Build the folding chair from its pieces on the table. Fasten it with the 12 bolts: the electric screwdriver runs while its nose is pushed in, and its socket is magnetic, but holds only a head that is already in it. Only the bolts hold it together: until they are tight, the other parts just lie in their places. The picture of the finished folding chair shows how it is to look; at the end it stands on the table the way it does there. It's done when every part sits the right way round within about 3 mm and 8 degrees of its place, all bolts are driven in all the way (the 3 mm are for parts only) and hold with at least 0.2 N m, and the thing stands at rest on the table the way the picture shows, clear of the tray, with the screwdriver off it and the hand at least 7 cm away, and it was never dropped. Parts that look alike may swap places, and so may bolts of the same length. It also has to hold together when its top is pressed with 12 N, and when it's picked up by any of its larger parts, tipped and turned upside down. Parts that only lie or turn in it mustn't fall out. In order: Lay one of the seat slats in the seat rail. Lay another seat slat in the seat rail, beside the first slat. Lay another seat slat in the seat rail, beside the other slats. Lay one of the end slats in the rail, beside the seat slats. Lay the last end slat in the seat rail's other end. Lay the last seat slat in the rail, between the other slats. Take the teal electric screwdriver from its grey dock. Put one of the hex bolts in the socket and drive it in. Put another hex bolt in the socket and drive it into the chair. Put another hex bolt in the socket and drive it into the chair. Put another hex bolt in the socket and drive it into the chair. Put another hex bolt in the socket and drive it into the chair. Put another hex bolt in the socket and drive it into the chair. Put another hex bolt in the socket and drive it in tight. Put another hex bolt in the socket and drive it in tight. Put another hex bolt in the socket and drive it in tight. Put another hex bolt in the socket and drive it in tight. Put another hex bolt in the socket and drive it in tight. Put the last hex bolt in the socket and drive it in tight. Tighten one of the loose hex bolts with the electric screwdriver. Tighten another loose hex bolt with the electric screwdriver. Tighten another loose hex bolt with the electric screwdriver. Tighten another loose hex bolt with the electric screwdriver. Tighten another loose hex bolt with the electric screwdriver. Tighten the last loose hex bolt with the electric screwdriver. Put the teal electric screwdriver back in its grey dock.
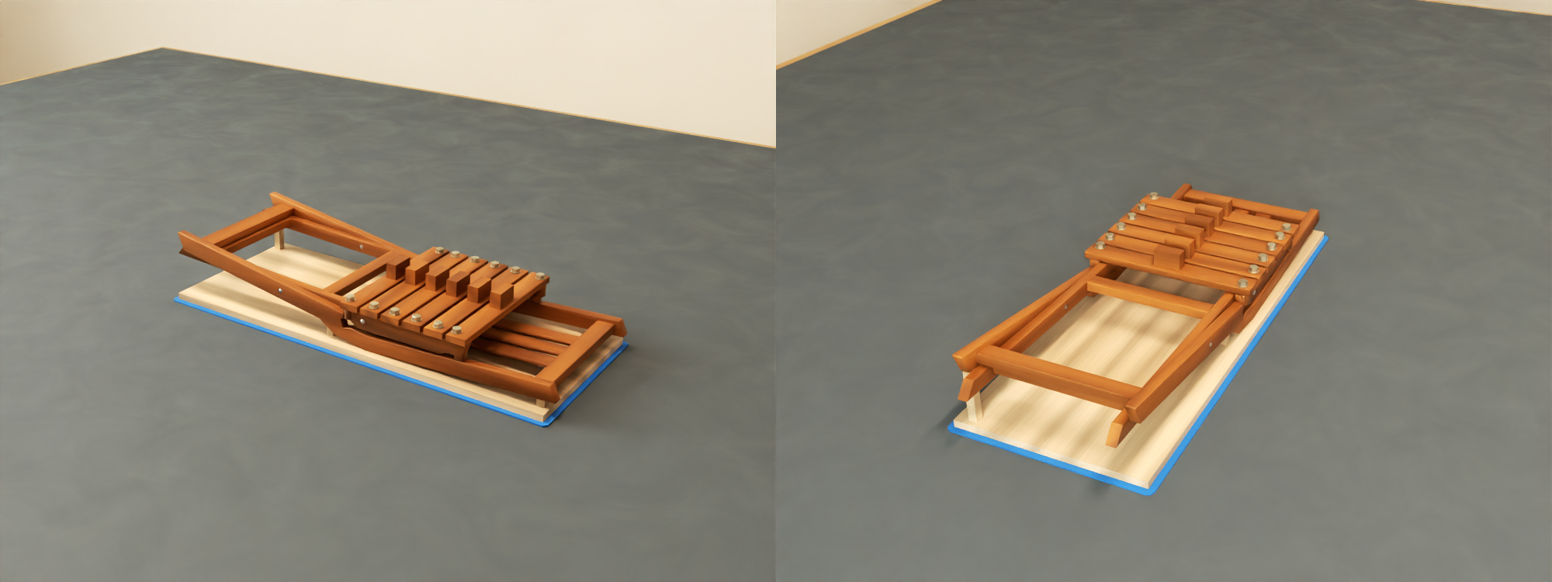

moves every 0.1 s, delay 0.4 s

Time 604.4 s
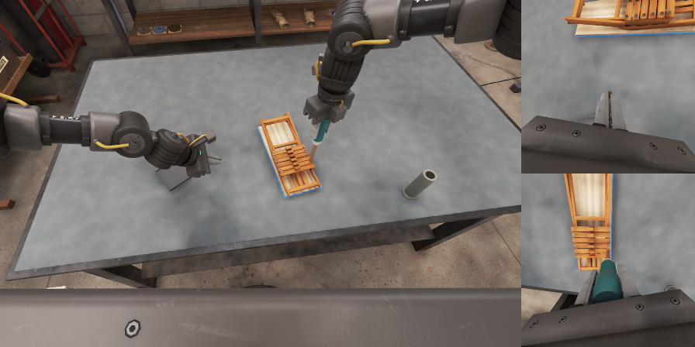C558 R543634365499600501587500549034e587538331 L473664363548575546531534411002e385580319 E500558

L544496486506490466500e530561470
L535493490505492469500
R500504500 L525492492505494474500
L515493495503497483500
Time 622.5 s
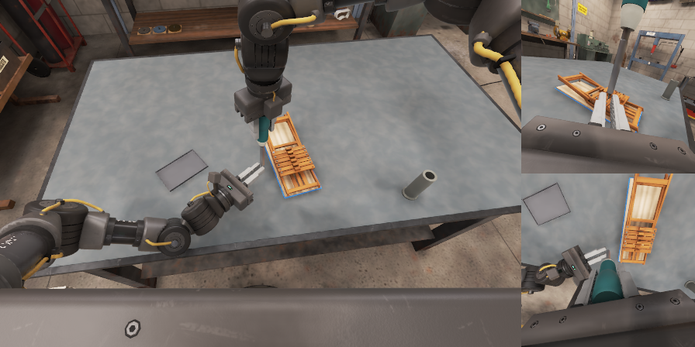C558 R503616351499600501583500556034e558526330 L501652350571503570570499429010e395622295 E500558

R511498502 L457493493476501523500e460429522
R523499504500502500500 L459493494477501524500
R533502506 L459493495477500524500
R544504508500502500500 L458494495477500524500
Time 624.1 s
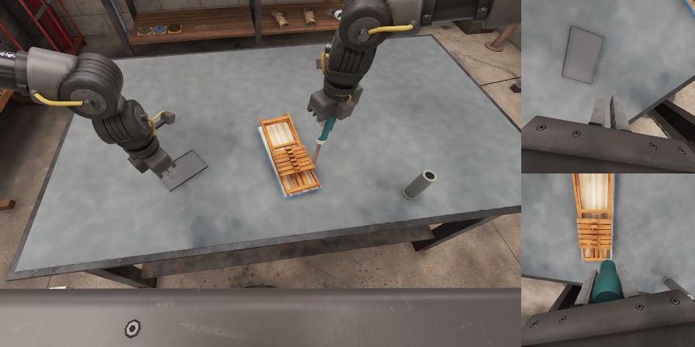C558 R544627359500600501587500549034e591533328 L438643340504600503570500429010e386541322 E500558

hold
R500499500
hold
hold
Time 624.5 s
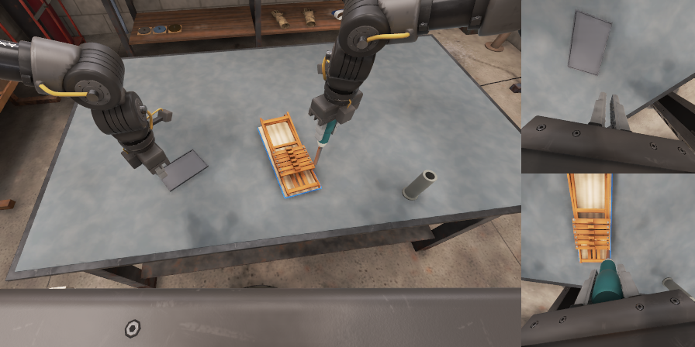C558 R544629359500600501587499549034e591534329 L436643339501600500570500429010e387541322 E500558

hold
hold
hold
hold
hold
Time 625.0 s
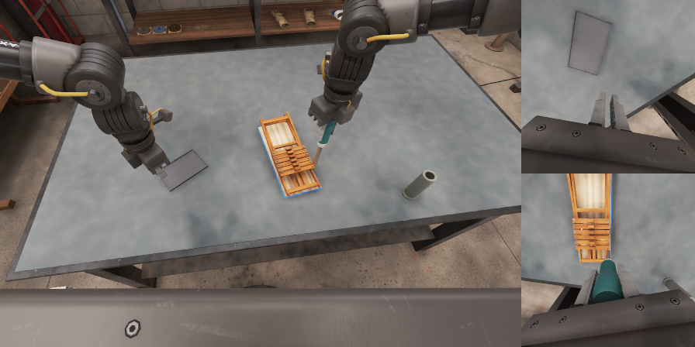C558 R544629359500600501587499549034e591534329 L436643339501600500570500429010e387541322 E500558

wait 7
R499501502
R498503503
R498504503
R499504501
hold
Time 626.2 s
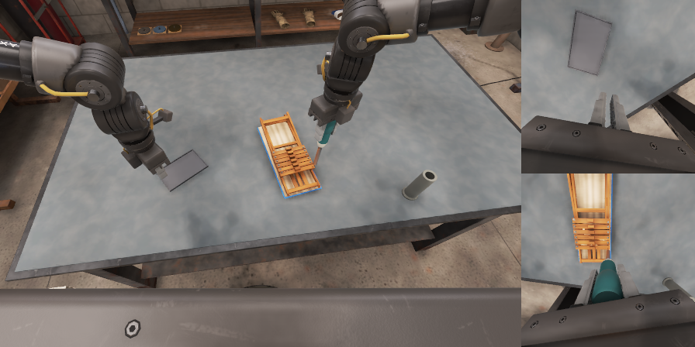C558 R544629360500600501587499549034e591534329 L436643339501600500570500429010e387541322 E500558

R500501499
R500500500
hold
R500500500
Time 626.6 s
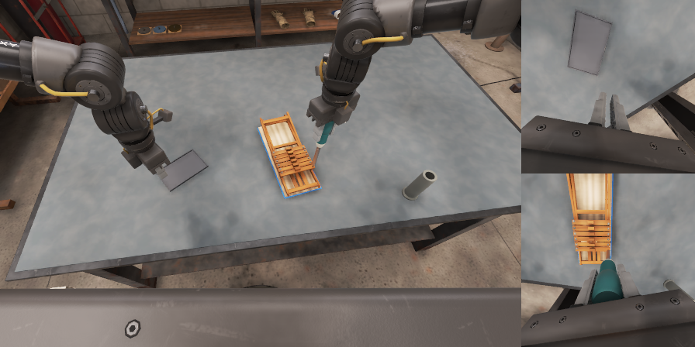C558 R544631360500600501587499549034e590535329 L436643339501600500570500429010e387541322 E500558

L500500500
R501500499
hold
hold
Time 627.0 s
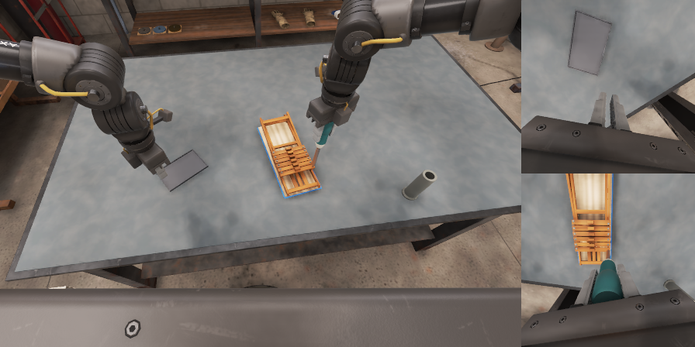C558 R544631361500600501587499549034e590536330 L436643339501600500570500429010e387541322 E500558

R500500500
R500501500
R500501499
hold
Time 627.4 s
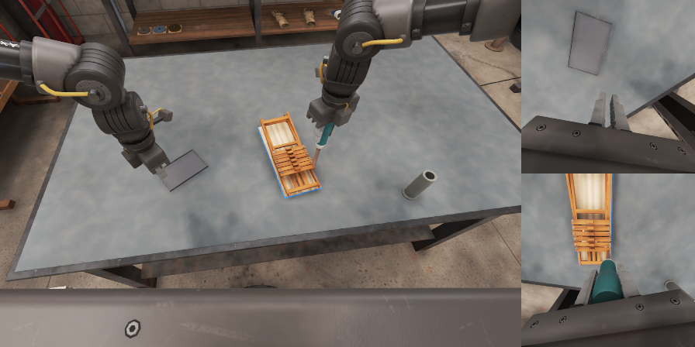C558 R544632360500600501587500549034e591536330 L436643340501600500570500429010e387541322 E500558

hold
hold
hold
hold
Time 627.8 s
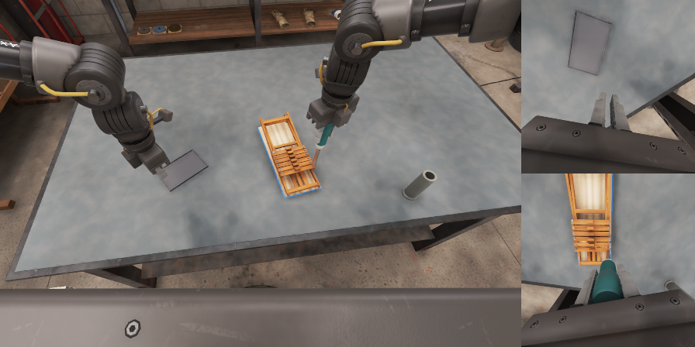C558 R544632360500600501587499549034e590536330 L436643339501600500570500429010e387541322 E500558

hold
hold
hold
hold
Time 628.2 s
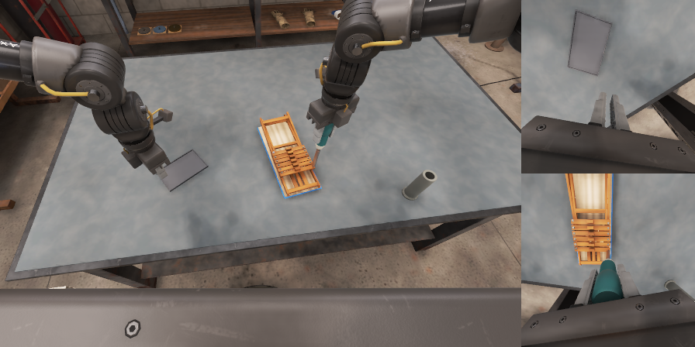C558 R544632360500600501587500549034e590536330 L436643339501600500570500429010e387541322 E500558

hold
hold
hold
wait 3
R499500500
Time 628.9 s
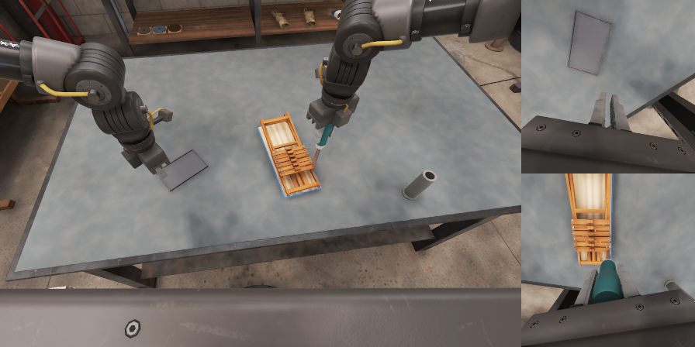C558 R544632360500600501587500549034e590536330 L436643339501600500570500429010e387541322 E500558

R499501500
R499502501
hold
R500500498
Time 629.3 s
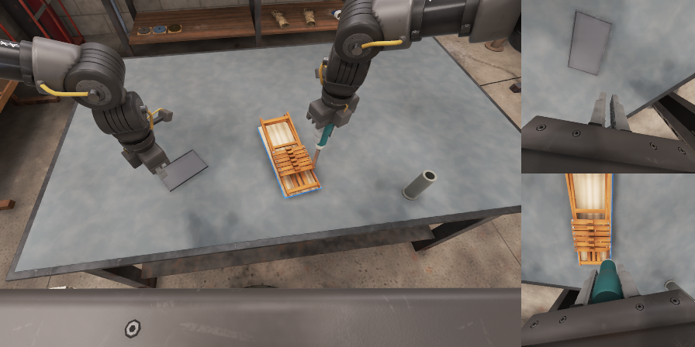C558 R544632360500600501587500549034e590536330 L436643339501600500570500429010e387541322 E500558

hold
R501499498
R501499500
R500499501
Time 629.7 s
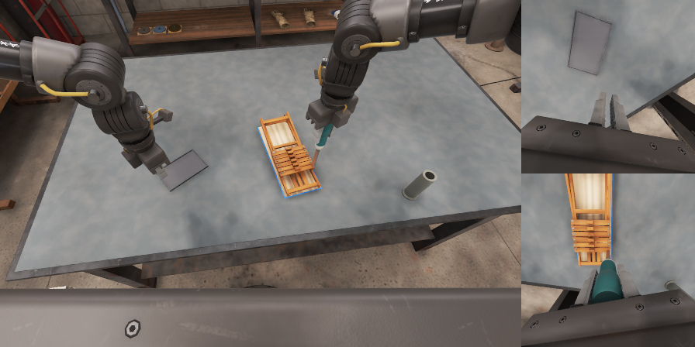C558 R544633361500600501587499549034e590537330 L436643339501600500570500429010e387541322 E500558

hold
hold
R500498499
R501498499
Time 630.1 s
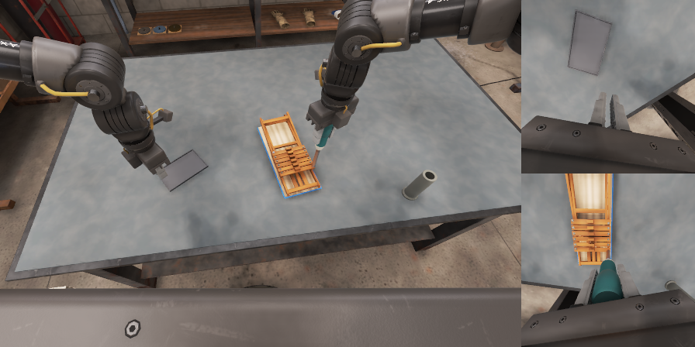C558 R544633360500600501587500549034e590537330 L436643339501600500570500429010e387541322 E500558

R501498500
R500499500
R499500500
hold
